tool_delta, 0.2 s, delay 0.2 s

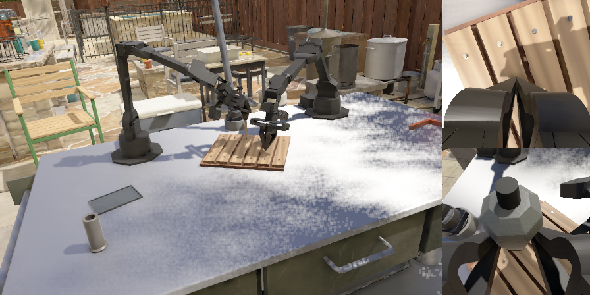R 66 428 1297, 58 71 39, 56 0 -83, 31. L 129 535 1156, -16 97 -20, -79 -1 62, 0. Camera 574, -3 41 91, 100 8 0

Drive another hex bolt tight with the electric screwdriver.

R499500502500500500495 L500500500
